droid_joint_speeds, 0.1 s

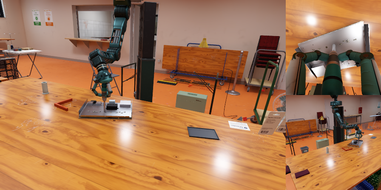R joints -66 26 75 34 -79 124, 219 470 120, -1 0 -100, 54 -84 -1, 24, tips 0 -21 136, 19 11 136, -16 9 136. Torso joints 747. Base. Camera 199 1485 494, -19 -92 -34, -98 19 5

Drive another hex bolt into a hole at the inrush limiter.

[-0.07, -0.10, 0.18, -0.13, 0.17, 0.37, 0.94, 0.000, 0.000, 0.000, 0.000, 0.000, 0.000, 0.000, 0.000, 0.000, 0.000, 0.000, 0.000, 0.00]
